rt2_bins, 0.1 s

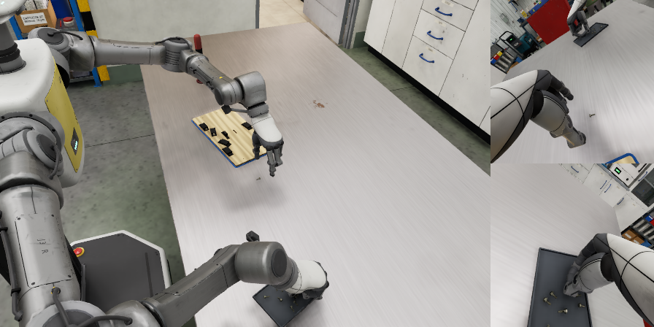R 579 -486 6, 0 4 -100, 100 -5 0, 0, tips 19 46 122, 20 55 124, 7 47 74, -11 44 66. L 627 -89 56, -3 -1 -100, -29 96 0, 54, tips 12 -10 136, 19 -97 137, 5 -64 122, -11 -43 71. Base. Camera 327 -848 794, 22 70 -67, 95 -30 0

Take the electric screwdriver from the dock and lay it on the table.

0 128 128 128 128 128 128 255 128 128 128 128 128 128 128 128 128 128 128 128 128 128 128 128 128 128 12 127 129 127 129 126 127 130 128 128 128 128 128 128 128 128
